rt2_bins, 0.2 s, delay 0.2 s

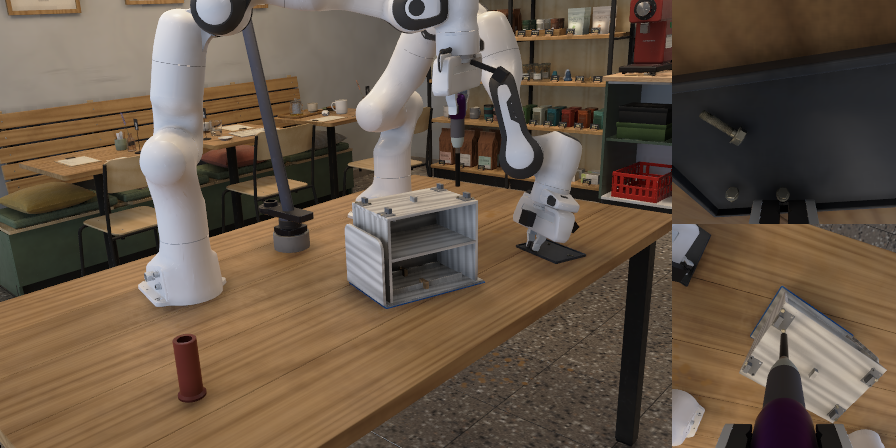R 497 86 1158, 1 0 -100, 26 -96 0, 36. L 537 352 779, -15 -27 -95, 88 -47 0, 5. Camera 1324 -1063 1343, -70 65 -30, 69 72 -6

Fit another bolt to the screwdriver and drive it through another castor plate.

0 128 128 128 128 128 128 170 128 128 126 145 118 128 231
